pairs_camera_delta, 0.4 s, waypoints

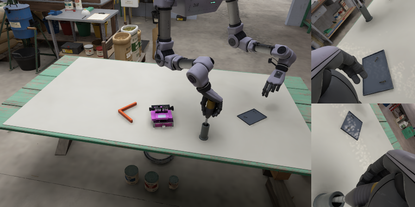R 260 45 1089, -8 92 38, 97 -2 25, 26, tips 14 23 124, 22 64 125, 5 62 125, -12 56 122, -30 57 109. L 659 -68 1328, -2 80 60, 66 -43 61, 57, tips 15 -11 124, 24 -83 125, 5 -83 126, -11 -40 66, -27 -38 60. Base. Camera 827, 1 -82 -58

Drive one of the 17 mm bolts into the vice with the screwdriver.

R: position x=+1 y=-45 z=-31 rotation rx=+0.1 ry=+0.0 rz=+0.1 grip=-15 thumb thumb_x=+5 thumb_y=+40 thumb_z=-16 index index_x=-2 index_y=-25 index_z=-10 middle middle_x=+0 middle_y=-14 middle_z=-5 ring ring_x=+0 ring_y=+0 ring_z=+0 little little_x=+0 little_y=+0 little_z=+0 | L: position x=+0 y=+0 z=+0 grip=+1 thumb thumb_x=+0 thumb_y=+0 thumb_z=+0 index index_x=+0 index_y=+0 index_z=+0 middle middle_x=+0 middle_y=+0 middle_z=+0 ring ring_x=+0 ring_y=+0 ring_z=+0 little little_x=+0 little_y=+0 little_z=+0 | base forward=+0 left=+0 turn_left=+0.0
